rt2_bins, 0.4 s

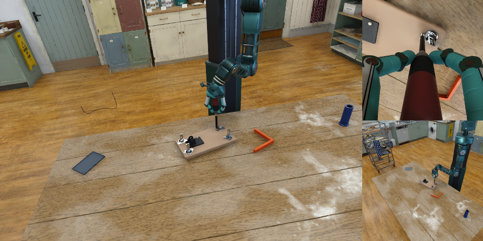R 114 -326 162, -3 0 -100, 42 91 -2, 24, tips 0 -21 152, 17 10 151, -18 10 152. Base. Camera 897 -1123 870, -67 48 -56, 64 76 -11

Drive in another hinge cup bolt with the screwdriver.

0 129 128 124 128 128 128 239 128 128 128 128 128 128 128 128 128 128 128 128
